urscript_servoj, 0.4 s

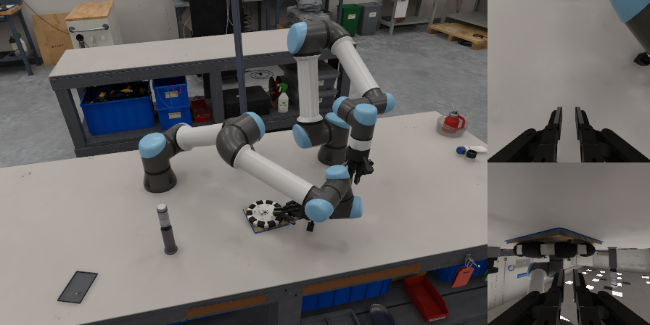R joints 43 68 34 32 106 -5, 444 35 64, -48 -82 -32, 86 -50 0, 13. L joints -7 -13 132 118 90 -7, 421 331 149, 0 -1 -100, 0 -100 1, 20. Camera 1388 -263 958, -82 14 -56, 20 98 -4
servoj([0.7549, 1.1920, 0.5992, 0.5547, 1.8471, -0.0917]) # right
rq_move(217) # right
servoj([-0.1292, -0.2348, 2.3018, 2.0647, 1.5688, -0.1257]) # left
rq_move(195) # left

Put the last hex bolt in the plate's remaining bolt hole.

servoj([0.7562, 1.1966, 0.5749, 0.5331, 1.8459, -0.0909]) # right
